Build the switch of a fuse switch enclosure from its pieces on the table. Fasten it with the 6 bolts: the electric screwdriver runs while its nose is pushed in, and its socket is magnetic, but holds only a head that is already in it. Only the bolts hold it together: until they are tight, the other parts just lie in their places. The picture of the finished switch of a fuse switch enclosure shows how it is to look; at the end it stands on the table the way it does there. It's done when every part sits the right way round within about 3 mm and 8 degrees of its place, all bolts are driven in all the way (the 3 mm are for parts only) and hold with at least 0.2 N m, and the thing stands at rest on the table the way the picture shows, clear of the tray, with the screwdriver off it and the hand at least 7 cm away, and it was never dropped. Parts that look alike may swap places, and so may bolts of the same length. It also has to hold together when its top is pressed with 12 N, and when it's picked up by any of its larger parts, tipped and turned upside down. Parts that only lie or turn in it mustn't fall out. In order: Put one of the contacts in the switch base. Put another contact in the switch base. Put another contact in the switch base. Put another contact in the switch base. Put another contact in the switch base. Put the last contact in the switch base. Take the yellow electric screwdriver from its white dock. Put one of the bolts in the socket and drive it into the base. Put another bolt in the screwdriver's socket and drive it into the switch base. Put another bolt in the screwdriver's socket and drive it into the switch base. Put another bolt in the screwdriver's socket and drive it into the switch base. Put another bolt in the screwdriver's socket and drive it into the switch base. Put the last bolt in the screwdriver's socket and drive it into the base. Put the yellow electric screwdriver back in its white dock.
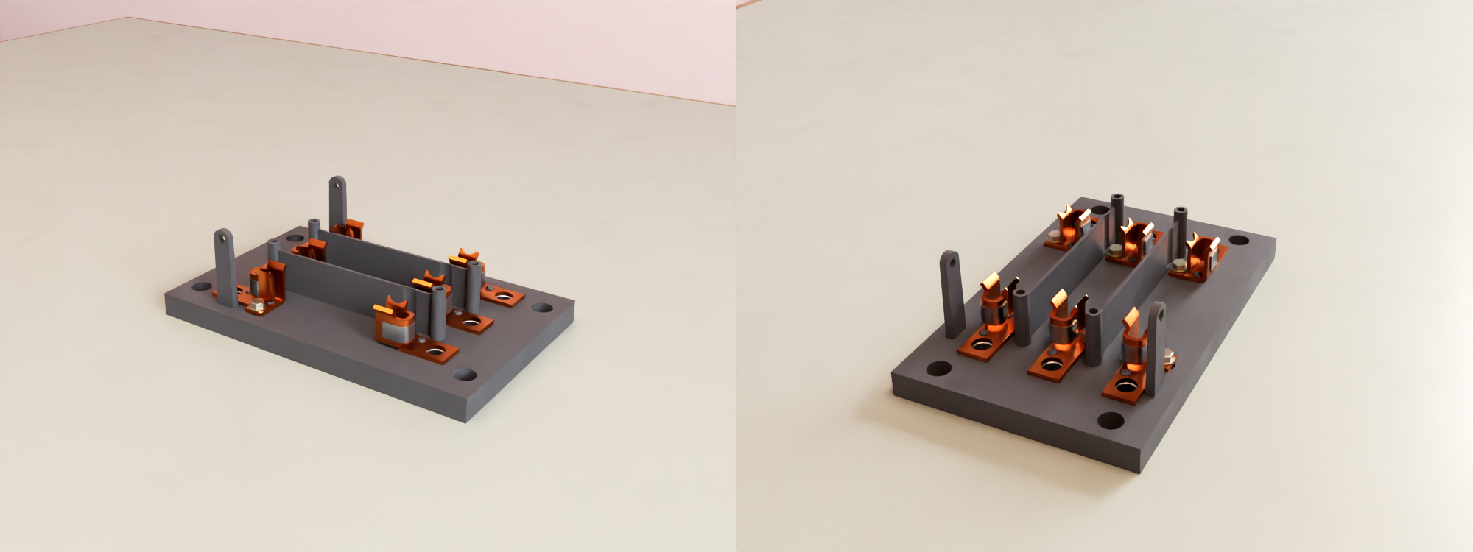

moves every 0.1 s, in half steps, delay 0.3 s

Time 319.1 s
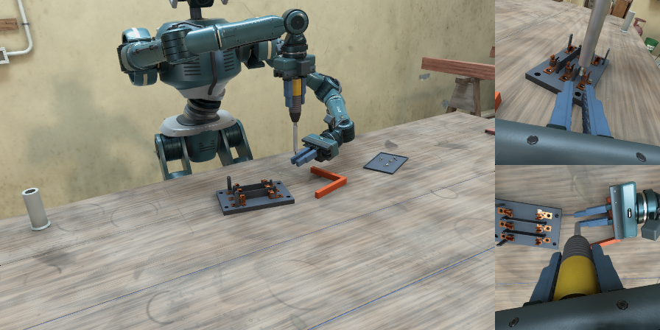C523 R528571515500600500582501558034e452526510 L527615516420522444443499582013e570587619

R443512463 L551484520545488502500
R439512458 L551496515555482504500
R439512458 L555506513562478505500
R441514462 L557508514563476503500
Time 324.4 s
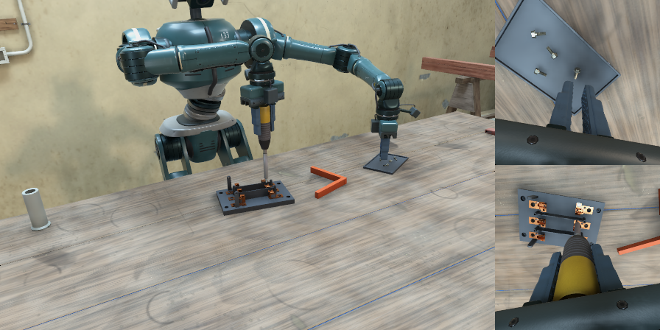C523 R505585499500600500582501558034e429534496 L599623535500600500483500402013e584556607

R498518499
R500508500
hold
hold
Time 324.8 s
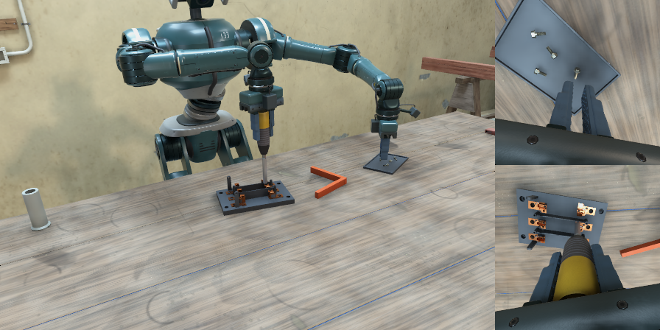C523 R504589499500600500582500558034e428536495 L599623535500600500483500402013e584556607

hold
hold
hold
hold
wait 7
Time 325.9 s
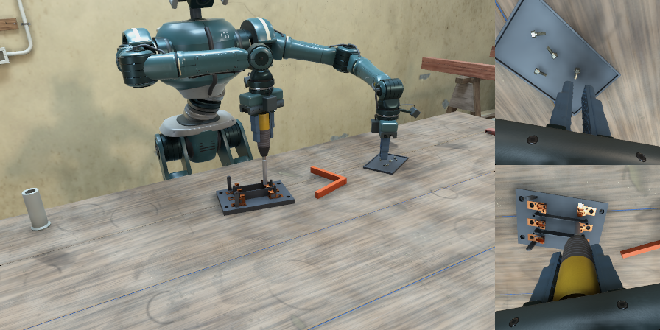C523 R504589499500600500582501558034e428537495 L599623535500600500483500402013e584556607

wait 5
R500500500
hold
R502502501
hold
R502502501
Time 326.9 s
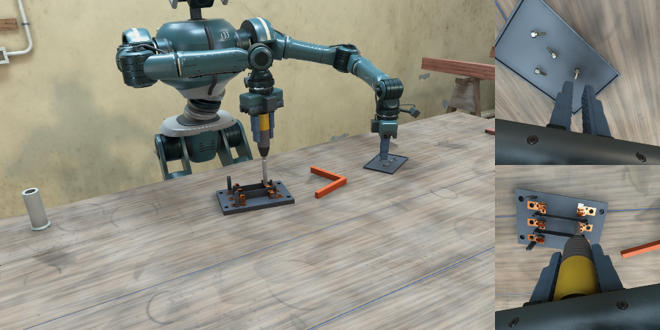C523 R504590499500600500582501558034e428537495 L599623535500600500483500402013e584556607

hold
R500500500
hold
hold
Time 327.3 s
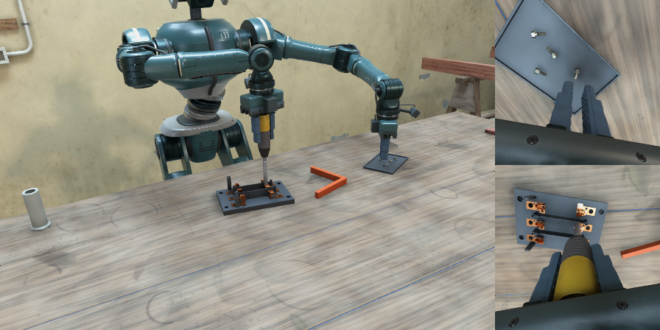C523 R504590499500600500582501558034e428537495 L599623535500600500483500402013e584556607

hold
hold
R500500500
hold
hold
R500500500
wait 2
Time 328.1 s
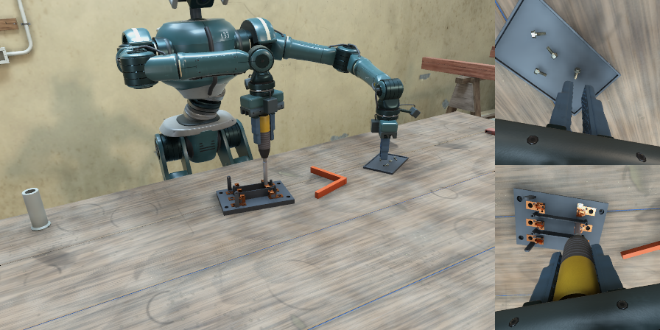C523 R504591499500600500582501558034e428537495 L599623535500600500483500402013e584556607

R499500502
hold
R500500500
hold
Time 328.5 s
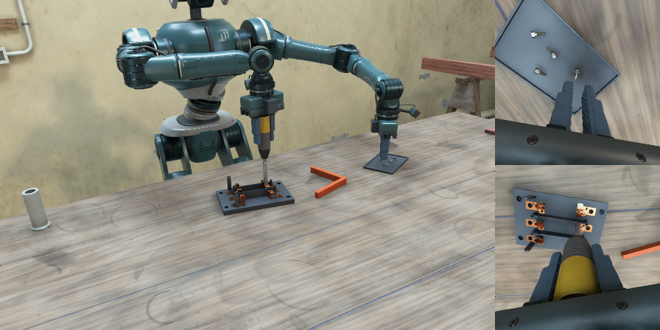C523 R504591499500600500582501558034e428538495 L599623535500600500483500402013e584556607

R500500500
hold
R500500500
R500500500
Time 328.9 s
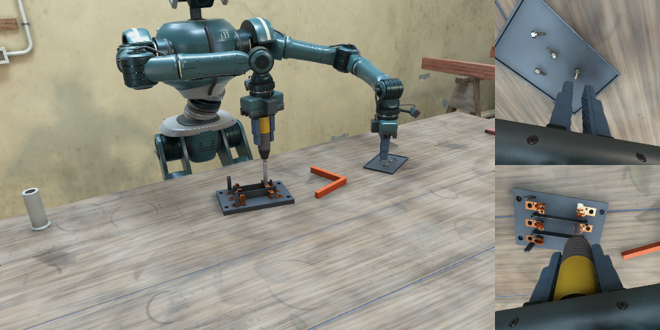C523 R504592499500600500582500558034e428538495 L599623535500600500483500402013e584556607

hold
R499500502
hold
R500500500
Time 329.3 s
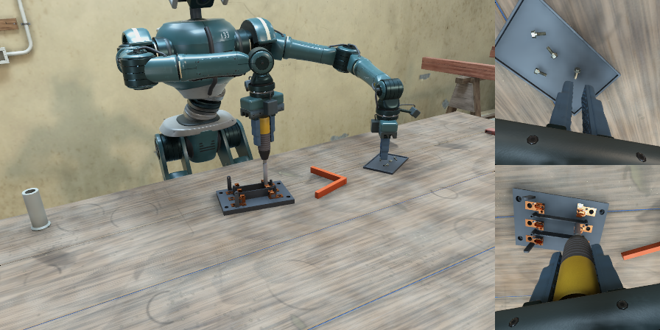C523 R504592499500600500582500558034e428538495 L599623535500600500483500402013e584556607

hold
R500500500
hold
hold
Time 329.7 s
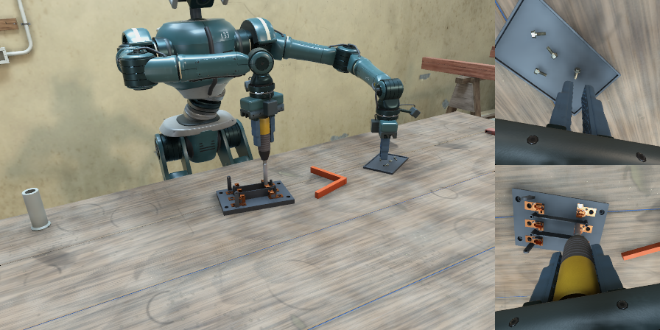C523 R504592499500600500582500558034e428538495 L599623535500600500483500402013e584556607

R500502500
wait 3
R499500502
hold
R500502500
R500506500
hold
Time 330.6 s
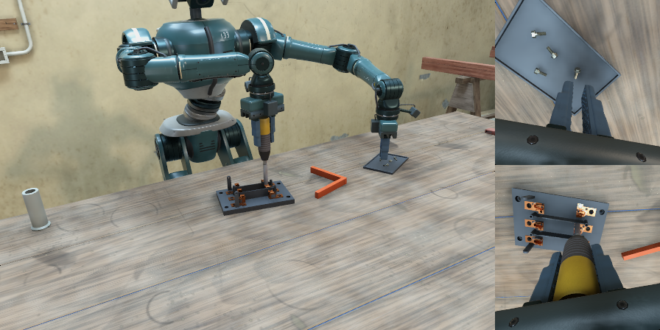C523 R504593499500600499582501558034e428538495 L599623535500600500483500402013e584556607

R500508500
hold
R500508500
hold
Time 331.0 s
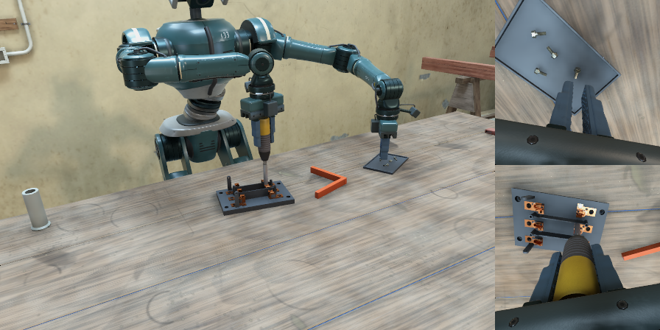C523 R504593499500600499582501558034e428538495 L599623535500600500483500402013e584556607

R500508500
hold
R500508500
hold
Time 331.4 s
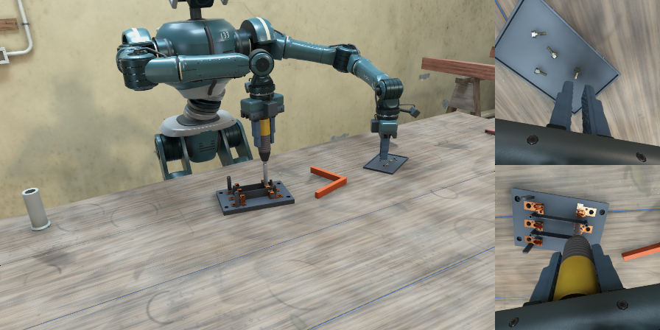C523 R505593499500600499582501558034e428539495 L599623535500600500483500402013e584556607

hold
hold
R499508502
hold
